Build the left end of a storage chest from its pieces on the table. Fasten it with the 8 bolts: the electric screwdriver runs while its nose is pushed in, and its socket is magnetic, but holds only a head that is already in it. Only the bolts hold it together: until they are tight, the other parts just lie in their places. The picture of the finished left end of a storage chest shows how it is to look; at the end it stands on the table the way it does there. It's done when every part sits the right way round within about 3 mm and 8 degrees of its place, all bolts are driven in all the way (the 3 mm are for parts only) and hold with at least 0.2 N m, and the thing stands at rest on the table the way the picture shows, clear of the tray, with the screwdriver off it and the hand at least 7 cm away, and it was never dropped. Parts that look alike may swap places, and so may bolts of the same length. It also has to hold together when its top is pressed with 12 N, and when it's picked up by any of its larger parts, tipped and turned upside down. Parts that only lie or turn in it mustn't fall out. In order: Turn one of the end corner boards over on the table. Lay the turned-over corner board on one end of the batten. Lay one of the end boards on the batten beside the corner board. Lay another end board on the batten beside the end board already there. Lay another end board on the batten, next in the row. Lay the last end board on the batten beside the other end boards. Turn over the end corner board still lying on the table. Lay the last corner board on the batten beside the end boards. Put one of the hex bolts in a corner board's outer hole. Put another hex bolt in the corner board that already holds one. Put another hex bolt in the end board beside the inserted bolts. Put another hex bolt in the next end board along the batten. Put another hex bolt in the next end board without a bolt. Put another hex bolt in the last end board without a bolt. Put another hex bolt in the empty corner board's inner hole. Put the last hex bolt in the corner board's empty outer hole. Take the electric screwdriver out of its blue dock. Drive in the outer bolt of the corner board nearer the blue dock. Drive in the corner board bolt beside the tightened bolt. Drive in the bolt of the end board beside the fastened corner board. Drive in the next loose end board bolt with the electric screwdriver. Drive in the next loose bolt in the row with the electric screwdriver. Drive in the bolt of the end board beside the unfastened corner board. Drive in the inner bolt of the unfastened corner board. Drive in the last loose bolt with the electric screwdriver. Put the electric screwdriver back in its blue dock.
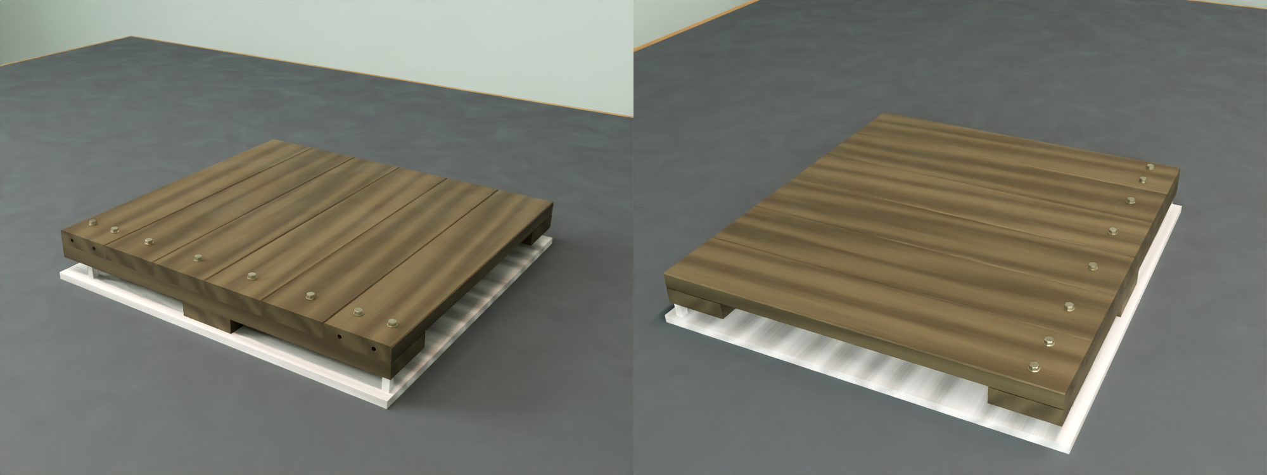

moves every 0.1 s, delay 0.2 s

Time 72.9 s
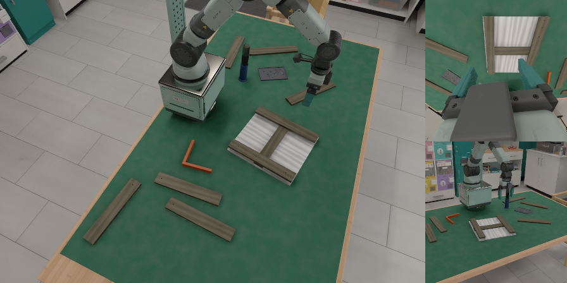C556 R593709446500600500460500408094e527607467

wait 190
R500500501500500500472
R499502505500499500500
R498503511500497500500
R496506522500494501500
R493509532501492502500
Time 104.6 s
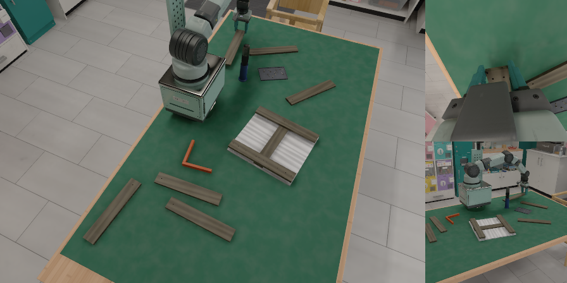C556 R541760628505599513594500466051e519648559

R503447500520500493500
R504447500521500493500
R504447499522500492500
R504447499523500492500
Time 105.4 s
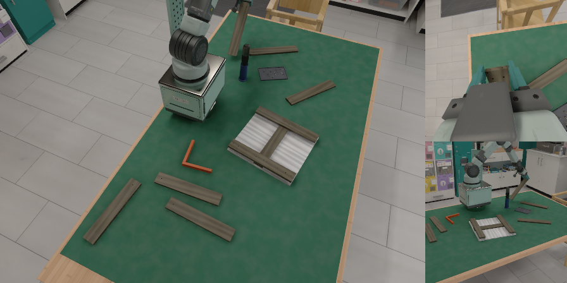C556 R544717628524568569594500467051e508614538

R504470497525500491500
R504475497525500491500
R503483496525500491500
R502489496526500491500
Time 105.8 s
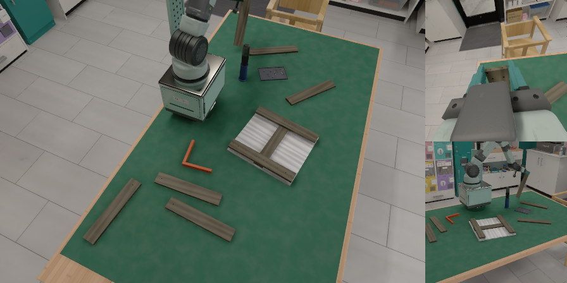C556 R546701627532530590594500466051e509613536

R502501495525500491500
R502514495523500492500
R501520496518500494500
R501519497512500496500
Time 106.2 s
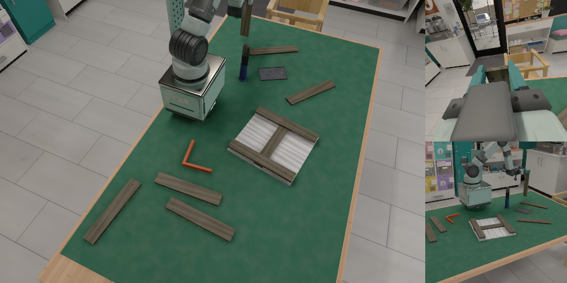C556 R547699625534496594594500466051e519628545

R501513498506500498500
R500509499
R499505498499499500500
R498503495496499501500
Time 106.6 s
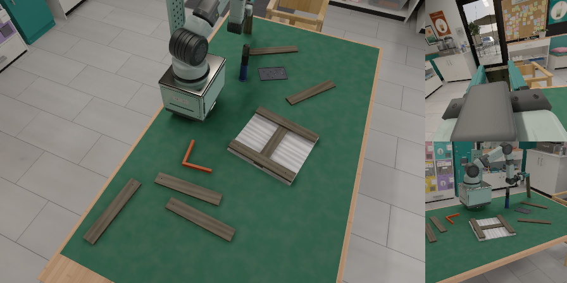C556 R547706623533480592594500466051e523639551

R497504489491500503500
R495507484485500506500e489474488
R493510479480500507500
R491512476477500508500
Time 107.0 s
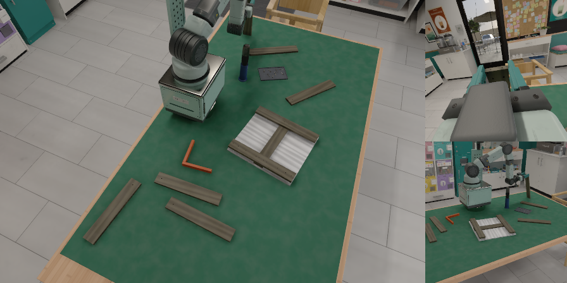C556 R546708619533493594594500467052e521633548

R490514473476500509500
R488517471475500509490
R488521469475500509490
R488522470476500508490
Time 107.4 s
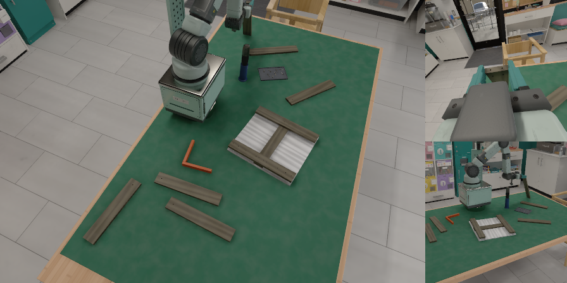C556 R542713608532528590594500466051e514617538

R489526469475500509490
R490528471477500509490
R490533470476500509490
R491534473476500508490
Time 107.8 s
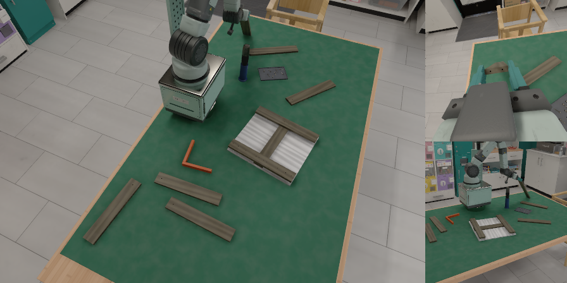C556 R538722596528557578594500466051e509610530

R491536476476500508490
R492536479478500508500
R492538480478500508500
R493538481479500508500
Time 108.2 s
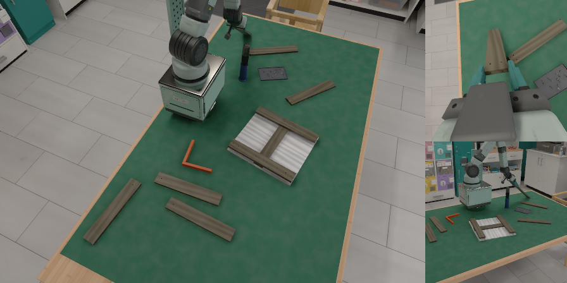C556 R533736585520582554594500466052e510611532

R494538484479499507500
R495539486479499507500
R495538489482500507500
R496539490484500506500
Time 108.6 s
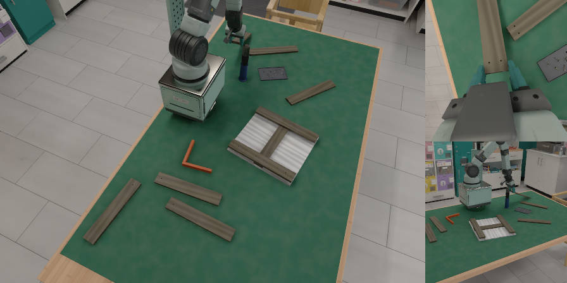C556 R531752577510596527594500467052e515619540

R498536492487500505500
R499532494489500504500
R500525496492500503500
R499519499495500501500
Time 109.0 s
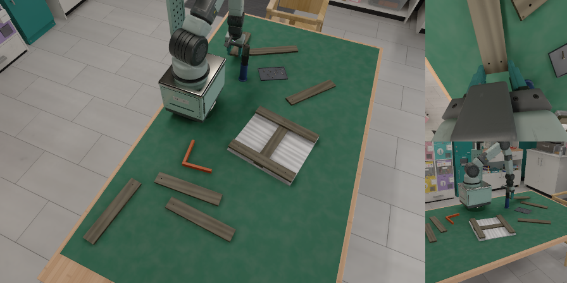C556 R529768573502600506594500467052e520632548

R500514500
R500509500
R501505499499500501500
hold
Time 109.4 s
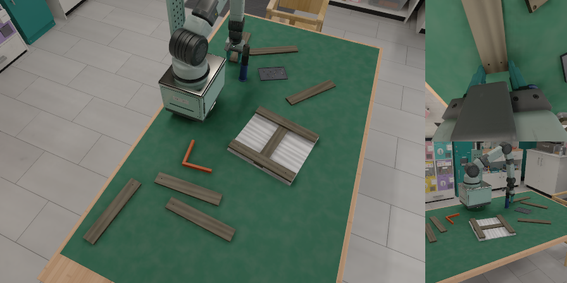C556 R529775572500600500594500467052e521638552

hold
R500501500
hold
hold
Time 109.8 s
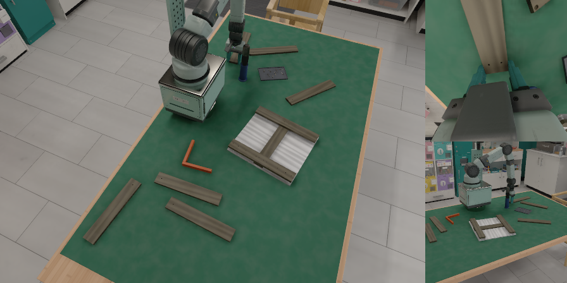C556 R529776572500600500594500467051e521639552

R500501500500500500515
hold
hold
hold
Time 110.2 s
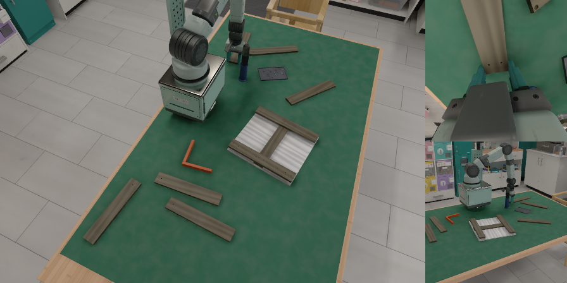C556 R529776572500600500594500467055e521639552

hold
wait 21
R501500502
R502500507
R505500514
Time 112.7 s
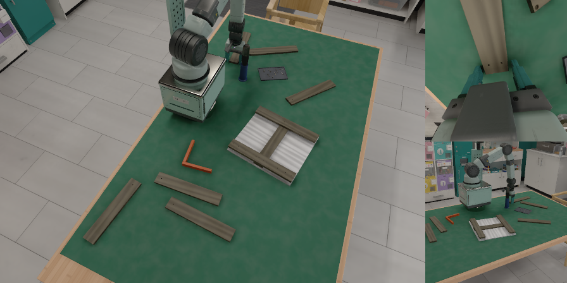C556 R529776573500600500594500467066e521639552

R509499521
R509499523
R506499519
R504499513
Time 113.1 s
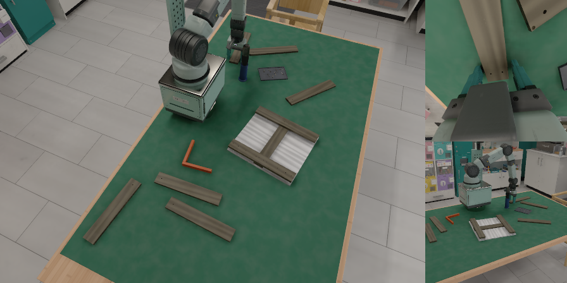C556 R532776581500600500594500467066e522641553

R502500508
R501500505
R500500503
hold
